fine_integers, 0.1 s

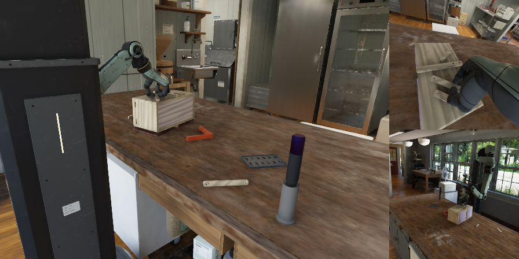R 155 -524 163, 31 -7 -95, -46 -89 -8, 3, tips 23 39 129, 24 68 131, 8 54 79, -13 50 71. Base. Camera -886 163 425, 70 -63 -32, -66 -75 2
15457,-52417,16321,-30055,7481,-5082,323,2256,3868,12865,2436,6843,13092,820,5358,7944,-1338,5034,7072,0,0,0

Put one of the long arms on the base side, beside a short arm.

15456,-52409,16336,-30057,7482,-5080,0,2270,4216,12770,2438,6541,12984,821,5361,7885,-1335,5031,7081,-10,0,0
